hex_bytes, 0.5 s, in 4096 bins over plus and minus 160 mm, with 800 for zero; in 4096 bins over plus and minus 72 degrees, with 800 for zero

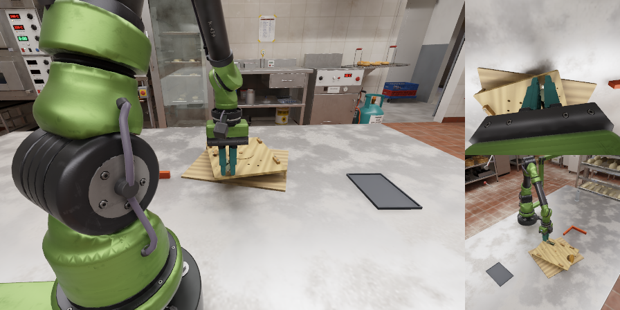R -15 264 480, 0 100 0, -100 0 -8, 13. Camera 314, -1 43 90, 100 1 0

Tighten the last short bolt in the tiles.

800800800800800800F8B
